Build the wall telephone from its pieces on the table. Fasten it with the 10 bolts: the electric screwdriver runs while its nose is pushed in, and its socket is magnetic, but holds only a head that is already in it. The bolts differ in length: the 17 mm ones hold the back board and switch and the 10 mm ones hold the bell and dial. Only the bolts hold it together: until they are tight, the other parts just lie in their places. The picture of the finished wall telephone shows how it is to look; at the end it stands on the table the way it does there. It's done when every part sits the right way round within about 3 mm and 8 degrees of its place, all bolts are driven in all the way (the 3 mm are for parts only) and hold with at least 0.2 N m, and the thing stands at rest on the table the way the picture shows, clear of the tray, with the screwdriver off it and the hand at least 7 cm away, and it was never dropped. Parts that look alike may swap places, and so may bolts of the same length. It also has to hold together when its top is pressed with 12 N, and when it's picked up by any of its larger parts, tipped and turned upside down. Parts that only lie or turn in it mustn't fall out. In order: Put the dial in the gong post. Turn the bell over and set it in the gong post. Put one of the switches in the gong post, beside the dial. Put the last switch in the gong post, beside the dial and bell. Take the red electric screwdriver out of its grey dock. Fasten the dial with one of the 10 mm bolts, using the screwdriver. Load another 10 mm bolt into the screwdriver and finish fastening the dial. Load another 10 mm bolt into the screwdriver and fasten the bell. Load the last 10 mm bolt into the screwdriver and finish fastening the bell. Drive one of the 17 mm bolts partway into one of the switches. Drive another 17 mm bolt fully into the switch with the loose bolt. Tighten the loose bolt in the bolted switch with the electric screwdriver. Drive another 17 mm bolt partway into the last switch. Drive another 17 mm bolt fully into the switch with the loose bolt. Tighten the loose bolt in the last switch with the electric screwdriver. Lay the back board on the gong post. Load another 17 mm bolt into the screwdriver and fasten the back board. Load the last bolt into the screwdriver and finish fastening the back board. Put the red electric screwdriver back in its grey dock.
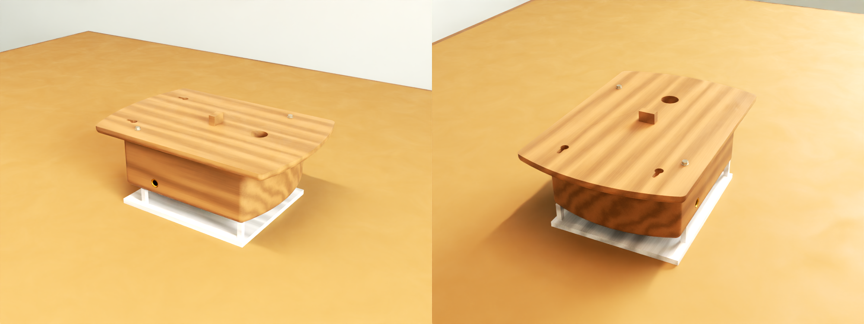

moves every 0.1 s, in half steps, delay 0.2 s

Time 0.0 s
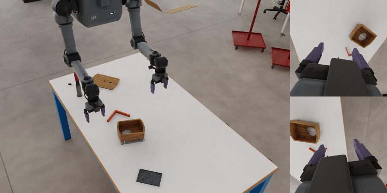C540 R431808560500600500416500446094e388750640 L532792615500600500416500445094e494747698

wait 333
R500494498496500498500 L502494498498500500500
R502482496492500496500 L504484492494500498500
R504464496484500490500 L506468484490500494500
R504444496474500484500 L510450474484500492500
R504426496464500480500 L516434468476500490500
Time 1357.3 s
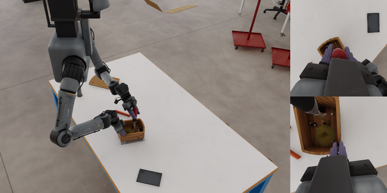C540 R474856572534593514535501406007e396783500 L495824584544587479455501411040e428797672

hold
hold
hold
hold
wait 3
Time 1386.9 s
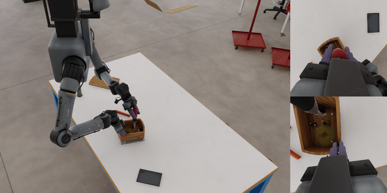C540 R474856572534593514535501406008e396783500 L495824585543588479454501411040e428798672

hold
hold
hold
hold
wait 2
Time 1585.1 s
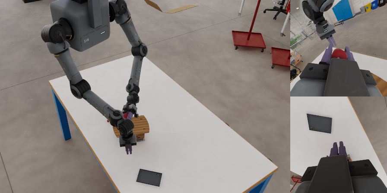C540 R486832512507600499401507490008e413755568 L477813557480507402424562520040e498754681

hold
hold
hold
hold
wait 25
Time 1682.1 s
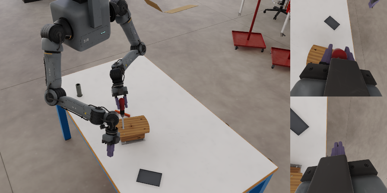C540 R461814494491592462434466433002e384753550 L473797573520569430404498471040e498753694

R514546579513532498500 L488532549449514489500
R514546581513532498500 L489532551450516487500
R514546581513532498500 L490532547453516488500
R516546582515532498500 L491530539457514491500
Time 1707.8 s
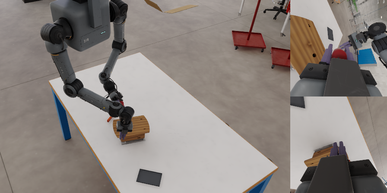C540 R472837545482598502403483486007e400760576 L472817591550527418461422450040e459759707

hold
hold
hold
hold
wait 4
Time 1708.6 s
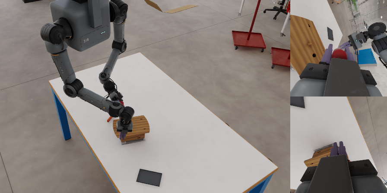C540 R472837545482598502403483486007e400760576 L472817591550527418461422450040e459759707

hold
hold
hold
hold
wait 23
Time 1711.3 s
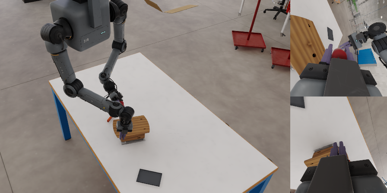C540 R472837545482598502403483486007e400760576 L472817591550527418461422450040e459759707

hold
hold
hold
hold
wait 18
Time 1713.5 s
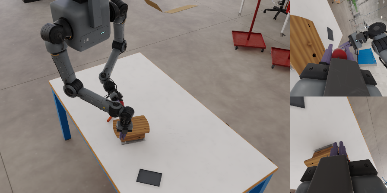C540 R472837545482598502403483486007e400760576 L472817591550527418461422450040e459759707

hold
hold
hold
hold
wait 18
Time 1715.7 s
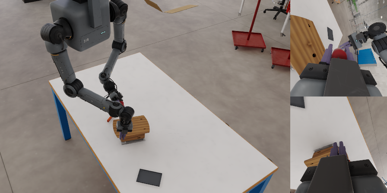C540 R472837545482598502403483486007e400760576 L472817591550527418461422450040e459759707

hold
hold
hold
hold
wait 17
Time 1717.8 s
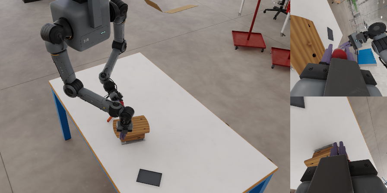C540 R472837545482598502403483486007e400760576 L472817591550527418461422450040e459759707

hold
hold
hold
hold
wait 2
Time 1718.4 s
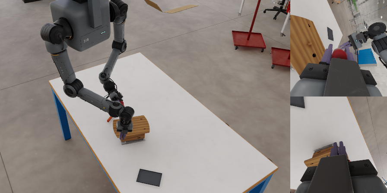C540 R472837545482598502403483486007e400760576 L472817591550527418461422450040e459759707

hold
hold
hold
hold
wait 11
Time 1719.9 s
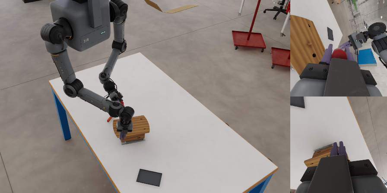C540 R472837545482598502403483486007e400760576 L472817591550527418461422450040e459759707

hold
hold
hold
hold
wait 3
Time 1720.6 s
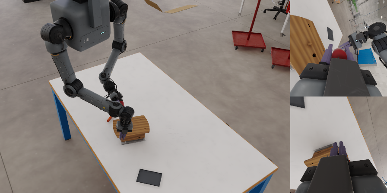C540 R472837545482598502403483486007e400760576 L472817591550527418461422450040e459759707

hold
hold
hold
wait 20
L501496498500502500500
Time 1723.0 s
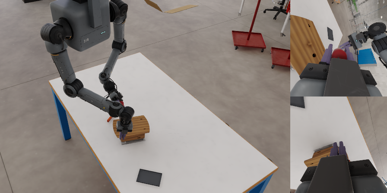C540 R472837545482598502403483486007e400760576 L472817591550527418461422450040e459759707

L503490497504504499500
L507482498512508495500
L510472495519514493500
L514462494528520491500
L517452491534524489500
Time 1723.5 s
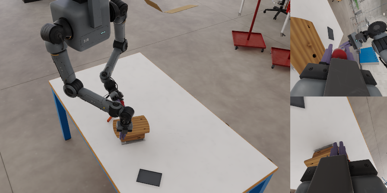C540 R472837545482598502403483486007e400760576 L473815590547532418457427447040e465758710

L520448489537526488500e564488508
L522446490539526487500
L524444490539526487500
L525446493539528487500
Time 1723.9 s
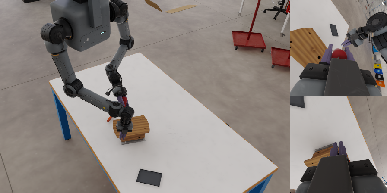C540 R472837545482598502403483486007e400760576 L477804589535552422441448439040e478755713

R501500502 L526452497537528488500
R502502513499498496500 L528464510535528487500
R504504530501494490500 L534480525533528487500
R504510551503490484500 L539502543529530488500
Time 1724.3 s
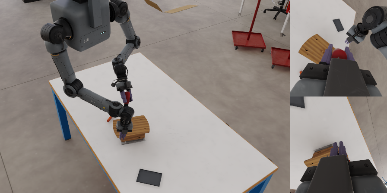C540 R472837546483598501402483486007e399760577 L482793588525571435424473441040e489753710

R509514567502486478500 L542522556524530488500
R511518583504484472500 L542538564524528490500
R513520591503482468500e444506540 L537542559519524491500
R511520597503482468500 L529540544514518494500e499490518
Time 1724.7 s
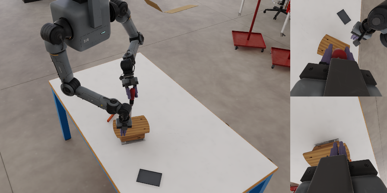C540 R474839558497600502403497477007e390762586 L491795598519582446410493457040e490749718

R509520598503482468500 L523534530509512497500
R509520597503482468500 L511524514504506499500
R509522590505482470500 L507516506502502499500
R510526578504484472500 L502506501
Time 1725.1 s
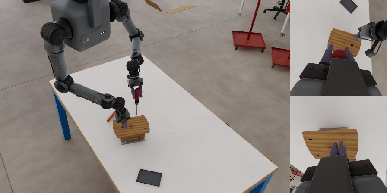C540 R476843580521598506409521464007e378762592 L497803606516586452405500469040e491747721

R509528561502488478500
R505528539502492486500
R502526521500496492500
R502522509
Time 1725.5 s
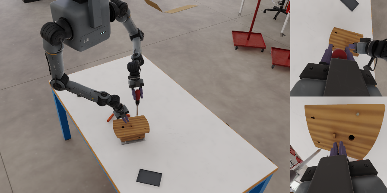C540 R479849596537592511419538455007e375762595 L497805607516587453405501469040e491747721

R499518502 L500500500502500501500
R500510500
R498506499
hold
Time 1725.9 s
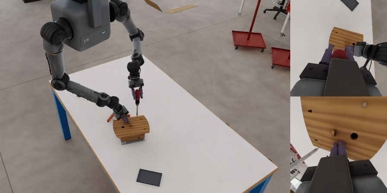C540 R479853598539591512421540455007e376762595 L497805607516587453405501469040e491747721

hold
hold
hold
hold
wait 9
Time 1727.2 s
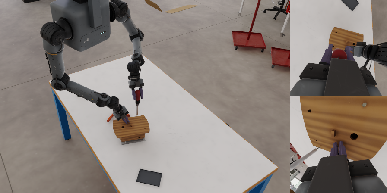C540 R479853598540591512421540455007e376762595 L497805607516587453405501469040e491747721

hold
hold
hold
hold
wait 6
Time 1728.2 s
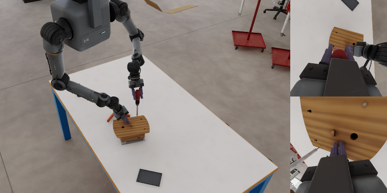C540 R479853598540591512421540455007e376762595 L497805607516587453405501469040e491747721

hold
hold
hold
hold
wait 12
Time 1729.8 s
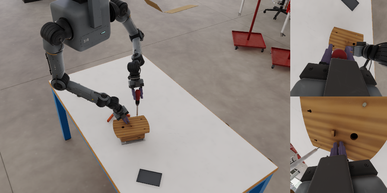C540 R479853598540591512421540455007e376762595 L497805607516587453405501469040e491747721

hold
hold
hold
hold
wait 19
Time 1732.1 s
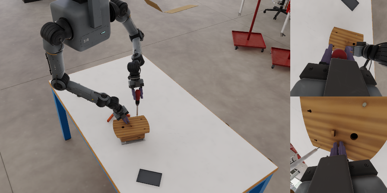C540 R479853598540591512421540455007e376762595 L497805607516587453405501469040e491747721

hold
hold
hold
hold
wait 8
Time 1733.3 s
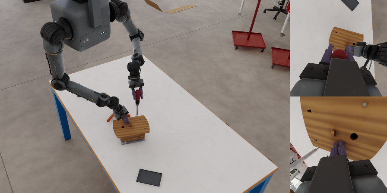C540 R479853598540591512421540455007e376762595 L497805607516587453405501469040e491747721

hold
hold
hold
hold
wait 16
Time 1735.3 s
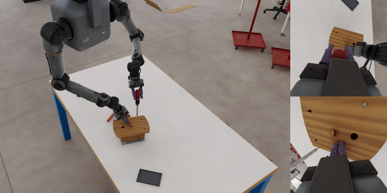C540 R479853598540591512421540455007e376762595 L497805607516587453405501469040e491747721

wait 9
R498506499
hold
hold
hold
hold
R498506499500500500500
hold
hold
hold
hold
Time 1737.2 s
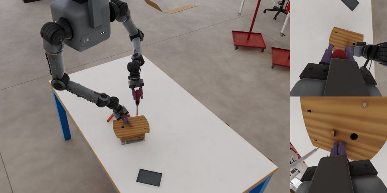C540 R479853598540591512421541455007e376762595 L497805607516587453405501469040e491747721

hold
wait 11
L500502500
L502510501
L504514499
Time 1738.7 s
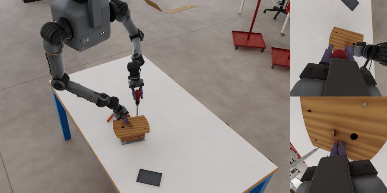C540 R479853598540591512421541455007e376762595 L497805607516587453405501469040e491747721

L506510500
L504504501
L504502501
L502504501
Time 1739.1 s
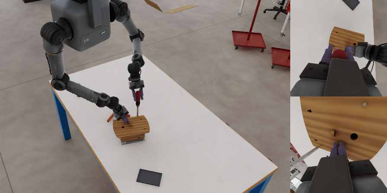C540 R479853598540591512421541455007e376762595 L498808606516587453405501469040e491747720

L500504500
L499502502
hold
hold
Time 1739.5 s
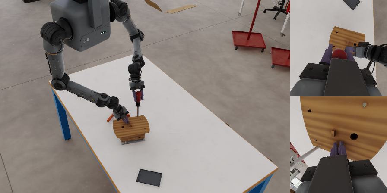C540 R479853598540591512421541455007e376762595 L498809606516587453405501469040e491747720

hold
hold
hold
hold
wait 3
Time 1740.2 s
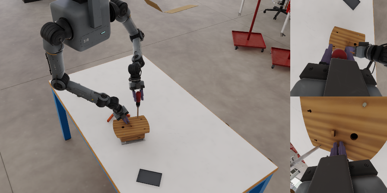C540 R479853598540591512421541455007e376762595 L498809607516587453405501469040e491747721

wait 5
L500502500
L500504500
L500504500
L500504500
L500504500
L500504500
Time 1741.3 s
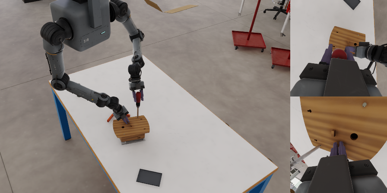C540 R479853598540591512421541455007e376762595 L498810606516587453405501469040e491747720

L500506500
L500508500
L499510502
L501510502
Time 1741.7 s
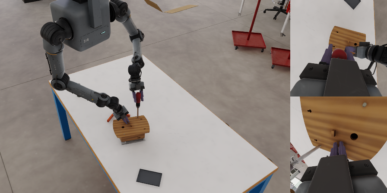C540 R479853598540591512421541455007e376762595 L498811606516587454405501469040e491748720

L501510502
hold
hold
hold
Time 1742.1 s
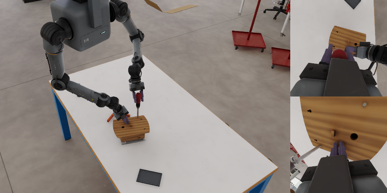C540 R479853598540591512421541455007e376762595 L498811606516587453405501469040e491748720

L499508502
hold
hold
L499508502
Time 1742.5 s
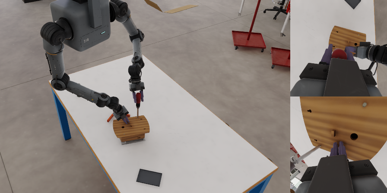C540 R479853598540591512421541455007e376762595 L498811606516587453405501469040e491748720

hold
L500508500
hold
hold
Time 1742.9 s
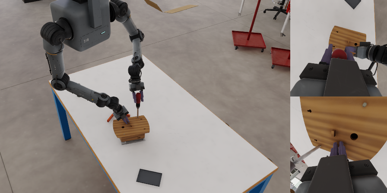C540 R479853598540591512421541455007e376762595 L498812606516587453405501469040e491748720

L499508502
hold
hold
L501508502
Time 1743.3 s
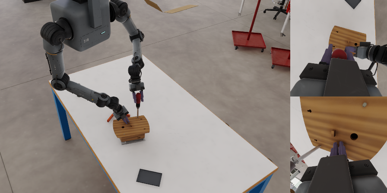C540 R479853598540591512421541455007e376762595 L498812606516587454405501469040e491748720

hold
hold
L499508502
hold
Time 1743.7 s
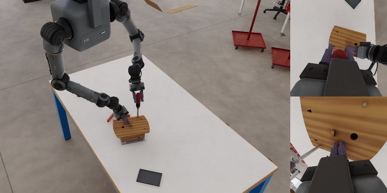C540 R479853598540591512421541455007e376762595 L498812606516587453405500469040e491748720

L499508502
L500510500
hold
hold
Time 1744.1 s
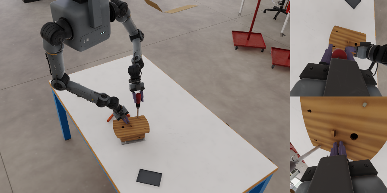C540 R479853598540591512421541455007e376762595 L498812606516587453405501469040e491748720

hold
hold
hold
L499508502
